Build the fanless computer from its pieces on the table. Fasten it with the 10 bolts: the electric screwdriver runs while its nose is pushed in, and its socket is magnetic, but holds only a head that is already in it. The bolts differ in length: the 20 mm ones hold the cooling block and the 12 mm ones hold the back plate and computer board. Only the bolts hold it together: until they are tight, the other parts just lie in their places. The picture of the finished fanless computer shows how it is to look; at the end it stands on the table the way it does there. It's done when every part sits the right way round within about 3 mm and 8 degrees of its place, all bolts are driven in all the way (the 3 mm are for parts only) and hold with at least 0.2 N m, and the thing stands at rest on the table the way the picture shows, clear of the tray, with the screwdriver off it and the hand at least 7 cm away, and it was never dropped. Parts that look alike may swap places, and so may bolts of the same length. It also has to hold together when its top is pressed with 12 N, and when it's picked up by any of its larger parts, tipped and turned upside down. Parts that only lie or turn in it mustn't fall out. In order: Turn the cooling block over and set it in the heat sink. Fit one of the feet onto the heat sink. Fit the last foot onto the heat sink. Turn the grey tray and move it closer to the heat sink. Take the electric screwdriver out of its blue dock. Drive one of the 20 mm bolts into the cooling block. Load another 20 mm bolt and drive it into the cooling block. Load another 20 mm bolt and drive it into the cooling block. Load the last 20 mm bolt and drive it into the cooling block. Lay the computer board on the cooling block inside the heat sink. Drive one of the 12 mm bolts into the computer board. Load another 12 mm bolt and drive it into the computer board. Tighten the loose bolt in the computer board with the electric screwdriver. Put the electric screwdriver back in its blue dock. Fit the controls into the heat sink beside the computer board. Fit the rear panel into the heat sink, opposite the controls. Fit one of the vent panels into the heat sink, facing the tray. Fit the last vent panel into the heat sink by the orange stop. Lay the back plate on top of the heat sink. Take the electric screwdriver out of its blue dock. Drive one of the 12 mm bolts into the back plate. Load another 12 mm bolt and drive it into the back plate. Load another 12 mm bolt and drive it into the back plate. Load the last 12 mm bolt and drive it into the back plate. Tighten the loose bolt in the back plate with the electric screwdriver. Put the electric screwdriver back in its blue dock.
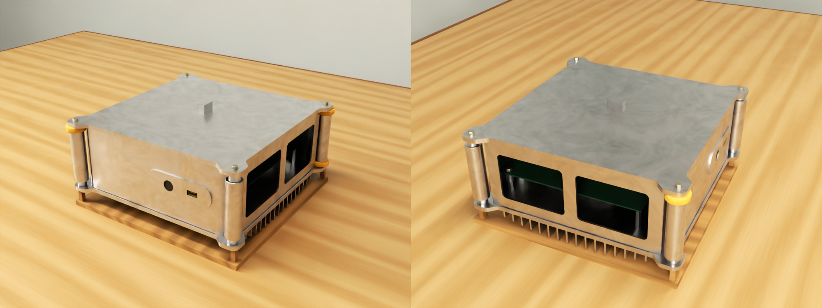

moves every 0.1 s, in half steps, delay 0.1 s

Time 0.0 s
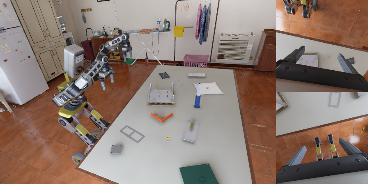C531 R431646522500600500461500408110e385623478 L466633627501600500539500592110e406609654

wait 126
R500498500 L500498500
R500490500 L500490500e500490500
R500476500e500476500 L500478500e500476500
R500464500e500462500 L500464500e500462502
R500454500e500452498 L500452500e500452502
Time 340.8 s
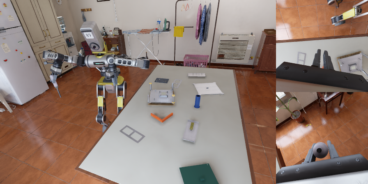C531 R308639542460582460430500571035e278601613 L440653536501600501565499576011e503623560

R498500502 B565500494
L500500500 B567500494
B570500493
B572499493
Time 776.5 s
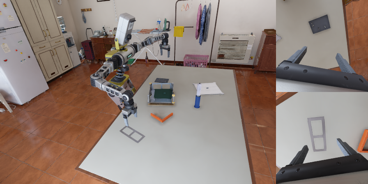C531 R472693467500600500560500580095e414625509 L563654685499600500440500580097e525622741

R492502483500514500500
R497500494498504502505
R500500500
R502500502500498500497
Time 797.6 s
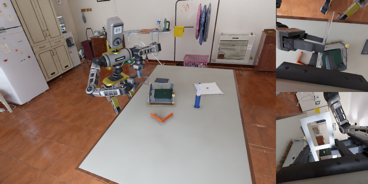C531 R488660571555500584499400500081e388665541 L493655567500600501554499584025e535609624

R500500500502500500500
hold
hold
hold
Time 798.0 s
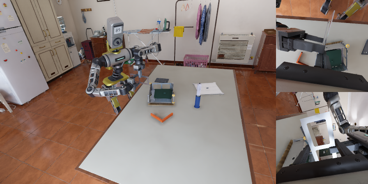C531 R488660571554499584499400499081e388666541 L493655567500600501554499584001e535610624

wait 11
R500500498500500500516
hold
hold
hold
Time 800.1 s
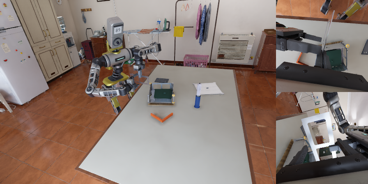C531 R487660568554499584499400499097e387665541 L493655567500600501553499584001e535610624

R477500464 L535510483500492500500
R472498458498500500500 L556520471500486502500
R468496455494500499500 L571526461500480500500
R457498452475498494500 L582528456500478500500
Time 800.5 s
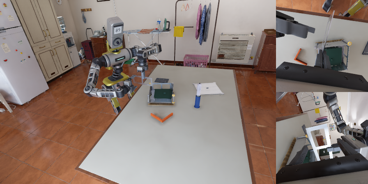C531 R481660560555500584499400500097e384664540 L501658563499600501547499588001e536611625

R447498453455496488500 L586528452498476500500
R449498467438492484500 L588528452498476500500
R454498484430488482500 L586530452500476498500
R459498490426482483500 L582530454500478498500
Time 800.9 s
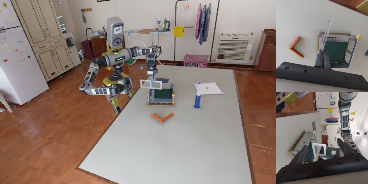C531 R471659552552525581489407536097e378657538 L520664553499600501530499595001e535616623

R459498488428476485500 L576528457500480500500
R457496488430470486500 L561522466498484500500
R457496488431466488500 L542514476498488498500
R459494488433462492500 L523506488
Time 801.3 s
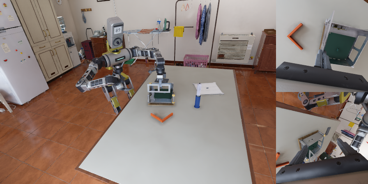C531 R462659549543560567469440574097e373648536 L535670545498600501517499599001e529620616

R459494486435458496500
R456494484438454500500
R454492484440452502500
R456492482444450507500e503464494
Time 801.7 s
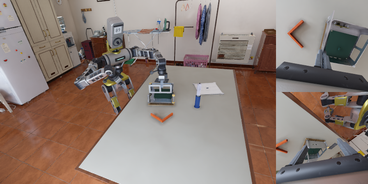C531 R452657546527586543442480579097e373641535 L537670544499600501515500599001e527620614

R456490482447448511500e497446494
R456490482451446515500e494436499 Le496496498
R458488484455450518500e492438503
R467488489467462515500e494448503 L500498498
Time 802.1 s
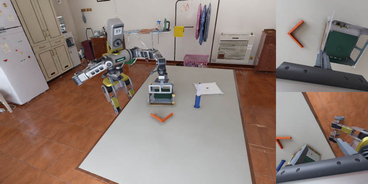C531 R443655542508599513416500554097e372631534 L537670544499600501515500599001e527621614

R479492492479474512500e494464503 L500502500
R489498495491486507500
hold
hold
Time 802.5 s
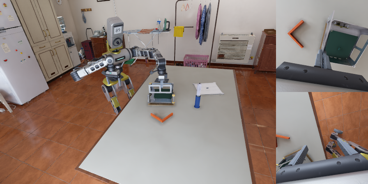C531 R439654540500600500408500539097e371623534 L537670544499600501515500599001e527619614

R500498500
hold
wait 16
L506506497
L516514495502500500500
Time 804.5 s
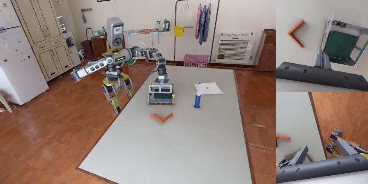C531 R439654540500600500408500539097e371623534 L537670543499600501515500599001e527619614

L522528494
L522540494
L516548495
L506552497
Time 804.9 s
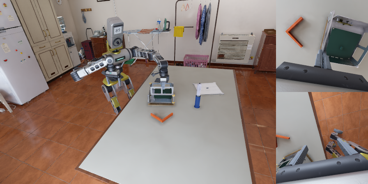C531 R439654540500600500408500539097e371623534 L540676542499600501515499599001e524623611

L502554500
L502554500
L502552500
L500546502
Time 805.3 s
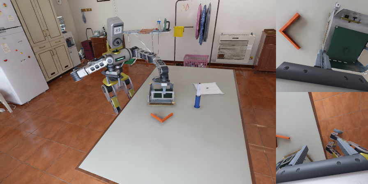C531 R439654540500600500408500539097e371623534 L541687542499600501515499599001e523629611

L501532506
L501516510
L503506514
L504504518
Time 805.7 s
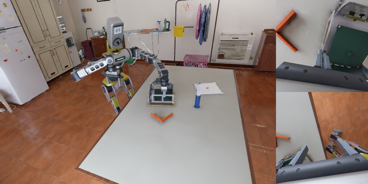C531 R439654540500600500408500539097e371623534 L541694542499600501516499599001e525632612

L504506518
L505510514
L503512510
L503514510
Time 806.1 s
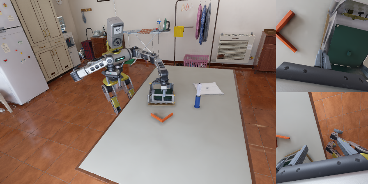C531 R439654540500600500408500539097e371623534 L541695544500600500518500598002e528632614

L503514510
L505514512
L505516512
hold
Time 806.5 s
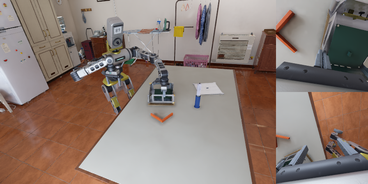C531 R439654540500600500408500539097e371623534 L541695544500600499518501598002e528632614

hold
hold
hold
hold
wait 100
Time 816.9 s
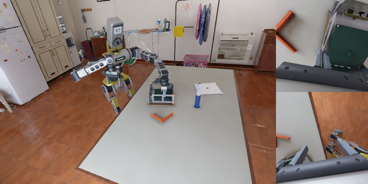C531 R439654540500600500408500539097e371623534 L541696544499600500518501598002e528632614

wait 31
L505512508
L502506502
L502502496502494500500
L501498490
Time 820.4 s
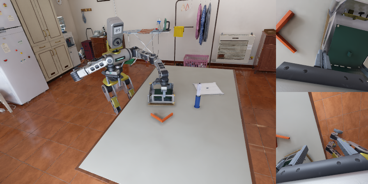C531 R439654540500600500408500539097e371623534 L541696543499600500518500598002e527633614

L499492490
L491490489
L485490491500498500500
L482494498
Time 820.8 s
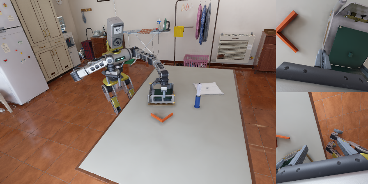C531 R439654540500600500408500539097e371623534 L540694541499600501516499599001e523633611

L482496502
L488500501
hold
hold
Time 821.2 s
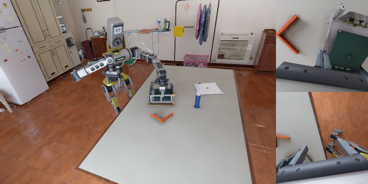C531 R439654540500600500408500539097e371623534 L537694541499600501515499599001e524632611

hold
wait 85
R510506497502502496500
R528516493505508489500
R549528489510514483500
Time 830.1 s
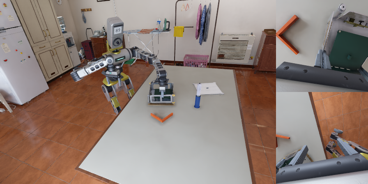C531 R440654540501600501408501539097e371623534 L537694541499600501515499599001e524632611

R571542485516520476500
R585548480521524472500
R590548478523526470500
R590546476525526468500
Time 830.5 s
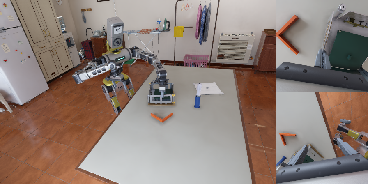C531 R454662537518598511415509552097e374628533 L537694541499600501515499599001e524632611

R588546476527526469500
R588548474529524471500
R588550476529524471500e532542499
R590550476531522471500
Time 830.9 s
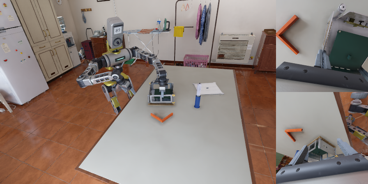C531 R473672532541588525429514570097e380637532 L537694541499600501515499599001e524632611

R590550476533522471500
R586548476532520475500
R580544476530518477500
R567536482526514479500
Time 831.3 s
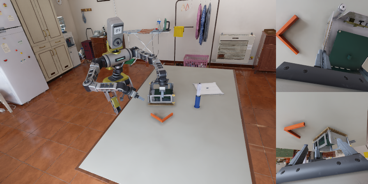C531 R492683527561570536444507582097e391648533 L537694541499600501515499599001e524632611

R545526488519510486500
R526514494511506491500
hold
hold
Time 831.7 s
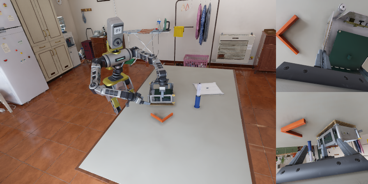C531 R502689524571558540450500587097e399655536 L537694541499600501515499599001e524632611

hold
hold
hold
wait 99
L499502506500500502500
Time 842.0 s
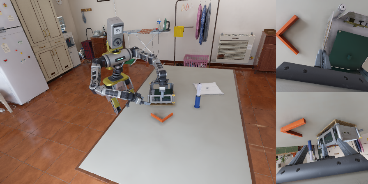C531 R502689524572557540451500587097e399655536 L537694541499600501515499599001e524632611

L497504510500500504500
L497506512501500506500
L499504514
L499502514
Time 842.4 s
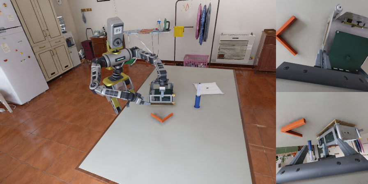C531 R502689524572557540451500587097e399655536 L537695543496600501515500599001e526632613

L503500512
L503500508
hold
hold
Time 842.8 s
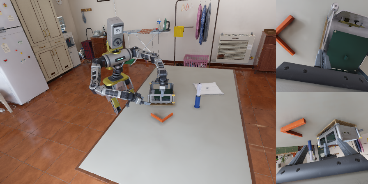C531 R502689524572557540451500587097e399655536 L537695546496600501515500599001e530632616

hold
L498500500
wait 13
L500502500
L502504502
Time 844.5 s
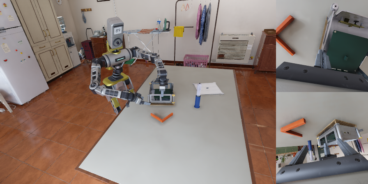C531 R502689524572557540451500587097e399655536 L537695546496600501515500599001e530632616

L502508504
L502508504
L500506502
L500506502
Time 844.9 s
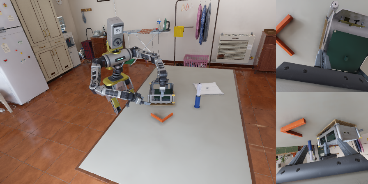C531 R502689524572557540451500587097e399655536 L537696546496600501515500599001e530633617

L500508500
L500508500
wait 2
R502500500
hold
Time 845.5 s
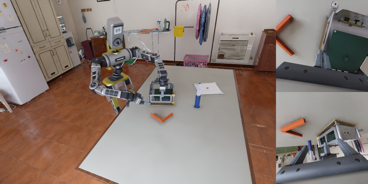C531 R502689524572557540451500587097e399655536 L537696546496600501515500599001e530633617

hold
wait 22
L500502500
L500496498500500498500
hold
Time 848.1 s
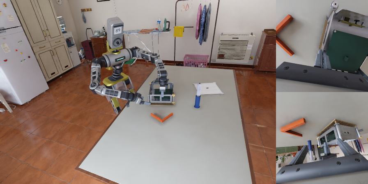C531 R502689524572557540451500587097e399655536 L537696546496600501515500599001e530633617

L500498498
L500502500500502498500
L500502502
L500502504500500498500
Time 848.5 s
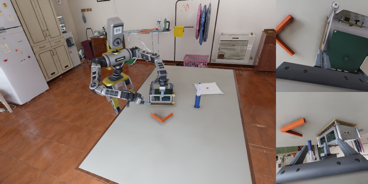C531 R502689524572557540451500587097e399655536 L537696546497600501515500599001e530632616

L502502504
hold
L502504502
hold
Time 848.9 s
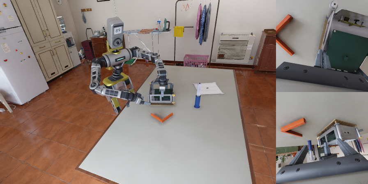C531 R502689524572557540451500587097e399655536 L537696546497600500515500599001e531632617

L500504502502502498500
hold
L498504500500500500500
L498504500
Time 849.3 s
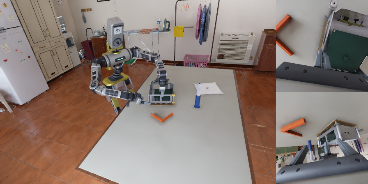C531 R502689524572557540451500587097e399655536 L537696547497600501516499599001e531632617

L496504500500500502500
L496506500
L496506498500500502500
hold
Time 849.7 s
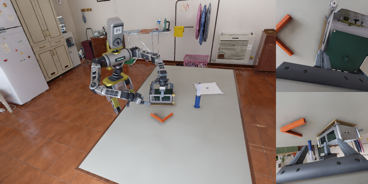C531 R502689524572557540451500587097e399655536 L537697547496600501515500599001e531633617

L498506498500502502500
L498506500500500502500
L498506500502498502500
L500506500
L500506500500500502500
